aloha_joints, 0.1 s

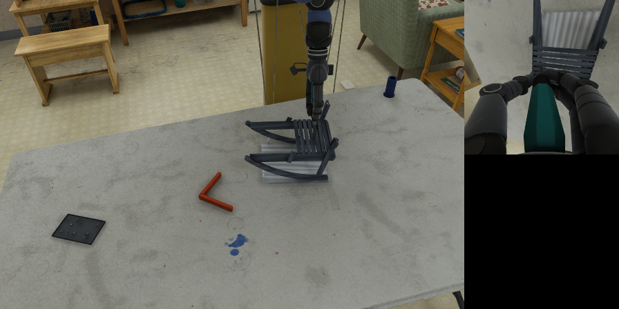R joints 103 37 -121 98 -62 -8 -15, 864 -270 250, 26 -8 -96, -93 25 -27, 18, tips 0 -24 176, 15 16 177, -15 18 177. Torso joints 840. Base. Camera 1867 -725 1038, -74 12 -66, 22 97 -7
[1.794, 0.648, -2.108, 1.706, -1.089, -0.141, -0.268, 0.12, 0.000, -0.024, 0.176, 0.015, 0.016, 0.177, -0.015, 0.018, 0.177, 0.840, 0.000, 0.000, 0.000]

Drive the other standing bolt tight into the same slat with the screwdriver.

[1.804, 0.665, -2.097, 1.652, -1.148, 0.025, -0.332, 0.02, 0.000, -0.002, 0.167, 0.015, 0.000, 0.170, -0.015, -0.001, 0.170, 0.840, 0.000, 0.000, 0.000]
